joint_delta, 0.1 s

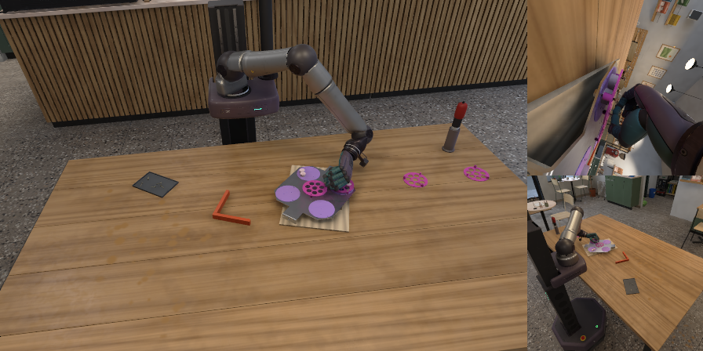R joints -43 73 20 72 93 -90 -108, 503 282 48, 10 -89 -44, 99 11 0, 0, tips 18 39 106, 19 51 108, 6 43 72, -10 41 64, -21 39 58. Torso joints 669. Base. Camera 1452 13 877, -78 5 -62, 10 99 -4

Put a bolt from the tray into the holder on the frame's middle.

R500503499500499501503500t500500499i500499500m500500500l500500500
